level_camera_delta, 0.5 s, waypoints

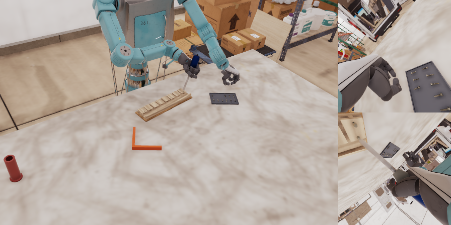R 187 894 1381, 26 5 -96, 92 30 26, 0, tips 37 63 103, 19 34 73, 6 33 72. L 392 1007 1472, -1 100 0, -92 -1 -39, 0, tips 18 -36 106, 19 -58 108, 6 -44 74. Base. Camera 1060, 4 64 77, 100 -6 0

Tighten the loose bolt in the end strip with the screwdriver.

R458492500508501472500t498502499i502513483m501511484 L500500500t500500500i500500500m500500500 B500500500
